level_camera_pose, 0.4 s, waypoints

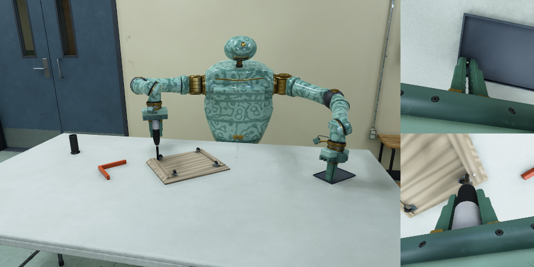R -211 428 1346, 0 100 1, -98 0 -19, 31. L 516 561 1137, -10 99 -6, 89 12 43, 6. Base. Camera 578, -1 30 95, 100 2 0
R447607586500600501402500481031 L629640534490599494589512543006 B500500500

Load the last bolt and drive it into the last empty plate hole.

R447608586500600501402501482001 L629640535494600496590507543006
